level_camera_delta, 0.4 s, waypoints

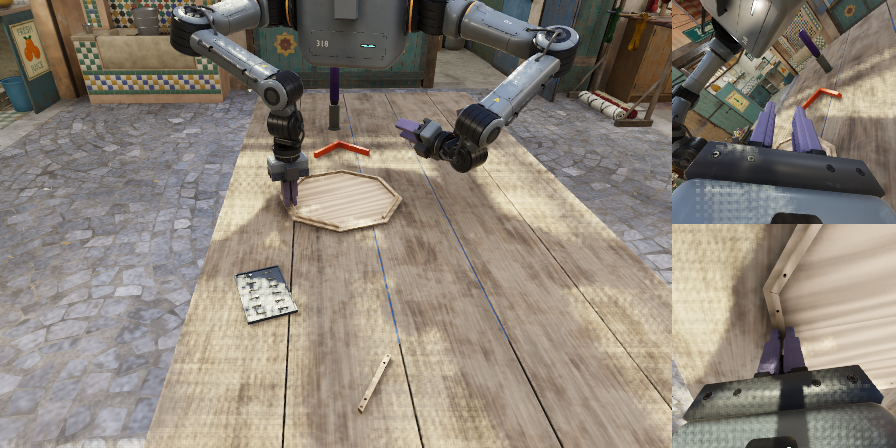R -116 568 1002, 0 100 0, 94 0 35, 8. L 182 411 1113, -61 0 80, 45 82 35, 27. Base. Camera 595, 0 54 84, 100 -1 0

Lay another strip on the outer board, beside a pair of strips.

R500507501499500500492 L500500500 B500500500
